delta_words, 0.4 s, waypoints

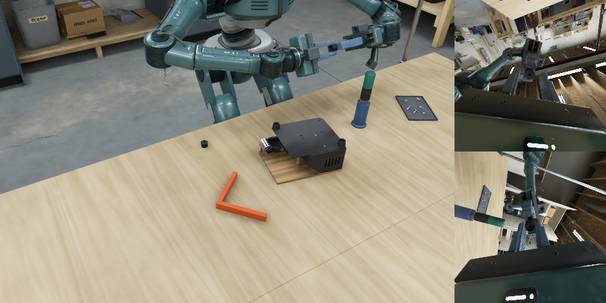R 298 533 1140, 87 1 50, -24 -87 44, 20. L 321 533 1152, -87 1 -50, 43 -50 -75, 40. Base. Camera 794, 0 63 78, 100 0 0

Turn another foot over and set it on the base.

R left 15 down 10 near 25 tipnear 3 tipleft 5 close 19 L right 25 away 15 tipaway 2 tipright 4 B500501500
